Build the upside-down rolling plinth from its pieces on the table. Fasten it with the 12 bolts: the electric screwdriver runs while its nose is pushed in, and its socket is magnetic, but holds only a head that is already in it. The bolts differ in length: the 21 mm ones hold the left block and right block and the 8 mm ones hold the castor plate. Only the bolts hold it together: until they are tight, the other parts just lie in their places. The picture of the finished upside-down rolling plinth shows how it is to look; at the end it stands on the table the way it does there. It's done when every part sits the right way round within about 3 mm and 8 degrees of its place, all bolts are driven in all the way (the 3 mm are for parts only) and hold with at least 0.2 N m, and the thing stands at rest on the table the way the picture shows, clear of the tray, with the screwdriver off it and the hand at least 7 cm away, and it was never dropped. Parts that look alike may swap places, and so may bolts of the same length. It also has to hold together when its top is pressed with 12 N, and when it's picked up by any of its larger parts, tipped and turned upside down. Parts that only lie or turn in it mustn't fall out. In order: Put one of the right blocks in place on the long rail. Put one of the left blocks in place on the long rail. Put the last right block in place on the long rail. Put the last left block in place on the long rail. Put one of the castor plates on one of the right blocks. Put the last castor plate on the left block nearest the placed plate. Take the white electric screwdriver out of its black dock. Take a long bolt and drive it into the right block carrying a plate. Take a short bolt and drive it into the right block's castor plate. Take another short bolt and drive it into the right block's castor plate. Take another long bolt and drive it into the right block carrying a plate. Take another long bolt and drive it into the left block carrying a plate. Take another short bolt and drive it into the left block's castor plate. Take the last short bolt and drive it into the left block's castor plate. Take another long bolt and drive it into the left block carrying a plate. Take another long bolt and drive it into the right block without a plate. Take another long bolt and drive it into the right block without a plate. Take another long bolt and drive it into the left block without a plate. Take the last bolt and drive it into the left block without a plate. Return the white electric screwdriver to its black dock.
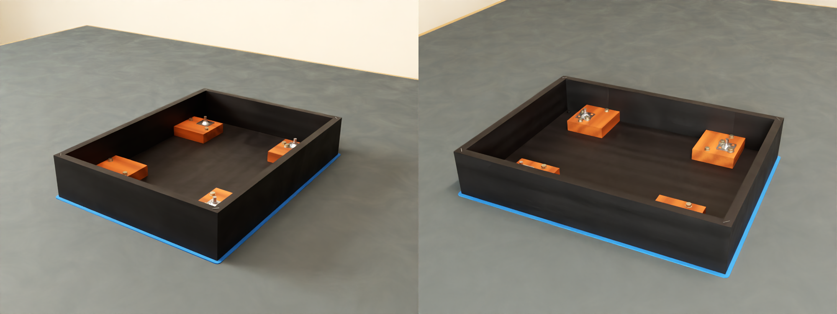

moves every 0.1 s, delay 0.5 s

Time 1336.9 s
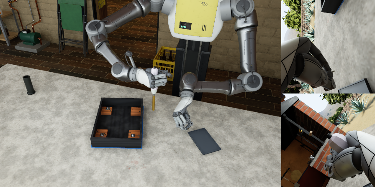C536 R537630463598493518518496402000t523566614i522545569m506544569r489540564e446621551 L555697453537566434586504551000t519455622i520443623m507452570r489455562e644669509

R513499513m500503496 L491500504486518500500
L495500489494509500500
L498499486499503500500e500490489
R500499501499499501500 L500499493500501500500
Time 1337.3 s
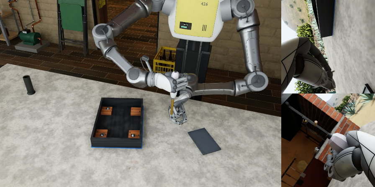C536 R554630462596494528528497404000t523566614i522545569m506544569r489540564e453621544 L549696460517545412598504521000t519455622i520443623m507452570r489455562e650667508

hold
hold
hold
hold
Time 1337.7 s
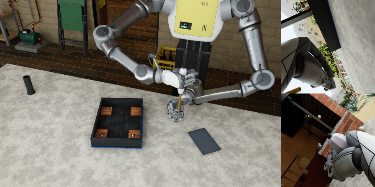C536 R560630467595494530530497405000t523566614i522545569m506544569r489540564e453623544 L544695460495526403600504495000t519455622i520443623m507452570r489455562e655662504

hold
Rr499507493
hold
hold
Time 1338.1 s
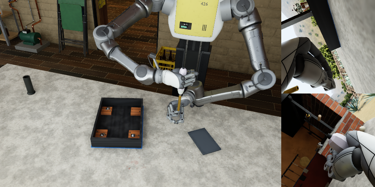C536 R560629467595494531531497405000t523566614i522545569m506544569r489540564e453623544 L544695459494526404600504495000t519455622i520443623m507452570r489455562e655662504

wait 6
Ri501506493
Li501504498
hold
Rr500507493
hold
hold
hold
hold
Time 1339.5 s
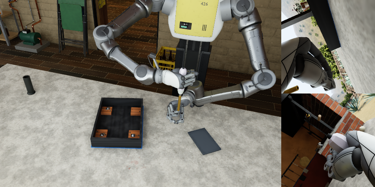C536 R560630467595494531531497405000t523566614i522544569m506544569r489540564e453623544 L544695459494526404600504495000t519455622i520443623m507452570r489455562e655662504

hold
Rm500503497
hold
hold
hold
hold
hold
Ri501507494
hold
Rr499507494
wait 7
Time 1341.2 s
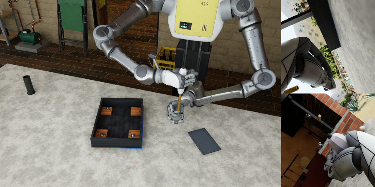C536 R560630467595494531531497405000t523566614i522545569m506544569r489540564e453623544 L544695459494526404600504495000t519455622i520443623m507452570r489455562e655662504

hold
hold
hold
Rr499507493
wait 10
Ri500506494
Rr500507493
hold
hold
hold
hold
hold
hold
Ri501506493
hold
hold
hold
hold
hold
Lt501498499
Lt501498499
Rr499507493 Lt501498499
Lt501497500
Lt501497500
Lt501497499
Lt501498499
Lt501498499
Lt501498499
Ri501506494 Lt501498499
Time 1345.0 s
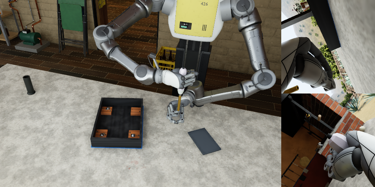C536 R560630467595494531531497405000t523566614i522544569m506544569r489540564e453623544 L544695459494526404600504495000t519455622i520443623m507452570r489455562e655662504

Lt501497499
Lt501497499
Lt501497499
Lt501497499
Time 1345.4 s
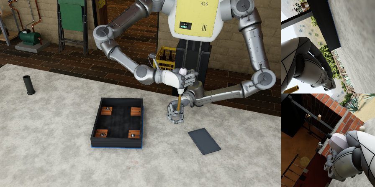C536 R560630467595494531531497405000t523566614i522544569m506544569r489540564e453623544 L544695459494526404600504495000t519455622i520443623m507452570r489455562e655662504

Rr499507494 Lt501497499
Lt501497499
Lt501497499
Rm501503497 Lt501497499
Lt501497499
Lt501497499
Rr500507493 Lt501497499
Lt501497499
Rm500503497 Lt501497499
Lt501497499
Lt501497499
Rm499503497 Lt501497499
Lt501497499
Lt501497499
Ri500507494 Lt501497499
Lt501497499
Lt501497499
Lt501497499
Lt501497499
Ri501506494 Lt501497499
Lt501497499
Rm501503497 Lt501497499
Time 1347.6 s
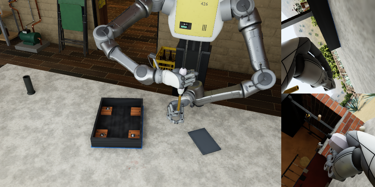C536 R560630467595494531531497405000t523566614i522545569m506543569r489540564e453623544 L544695459494526404600504495000t519455622i520443623m507452570r489455562e655662504

Lt501497499
Lt501497499
Rr499507493 Lt501497499
Lt501497499
Lt501497499
Ri501506494 Lt501497499
Lt501497499
Lt501497499
Rm499502497 Lt501497499
Lt501497499
Lt501497499
Lt501497499
Lt502497499
Lt502497499
Lt502497499
Lt502497499
Rm501503497 Lt502497499
Lt502497499
Lt502497499
Lt502497499
Lt502497499
Lt502497499
Lt502497499
Rr499507494 L500498501t502497499
L500495502499496500500t502497499
Ri501506493 L499490502499490500500t502497499
Rm499503497 L498485502499485499500t502497499
L498481501499481499500t502497499
L498478501499479499500t502497499
Rr500507493 L498479501499479499500t502497499e461511510
L499482501499481499500t502497499
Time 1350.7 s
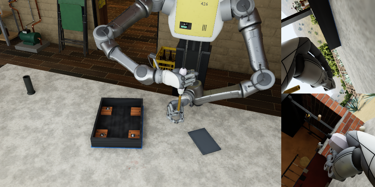C536 R560630467595494531531497405000t523566614i522545569m506544569r489540564e453623544 L544693459500525403600504501000t519455622i520443623m507452570r489455562e653663505

L500485501499485499500t502497499
L500492502499491499500t502497499
Rm501503497 Lt502497499
L501499501t502497499
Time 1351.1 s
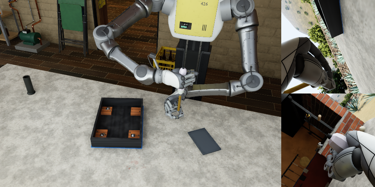C536 R560630467595494531531497405000t523566614i522544569m505544569r489540564e453623544 L544685459528524407596503529000t519455622i520443623m507452570r489455562e640669509

Lt502497499
Lt502497499
Lt502497499
Lt502497499
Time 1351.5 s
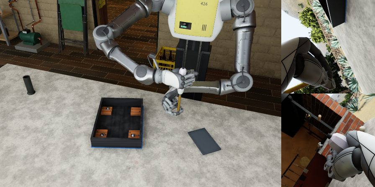C536 R560630467595494531531497405000t523566614i522544569m506544569r490540564e453623544 L545682460541523412590502543000t519455622i520443623m507452570r489455562e632671512

Ri500507494 Lt502497499
Lt502497499i500503499
Lt502497499
Rm499503497 Lt502497499
Lt502497499
Lt502497499
Lt502497499
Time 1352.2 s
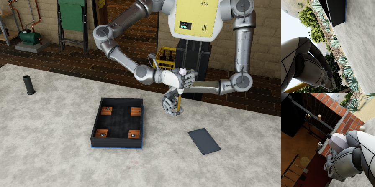C536 R560630467595494531531497405000t523566614i522545569m506544569r490540564e453623544 L545682460541523412590502543000t519455622i520443623m507452570r489455562e632671512

Rr499507493 Lt502497499
Lt502497499
Lt502497499
Rm501503497 Lt502497499
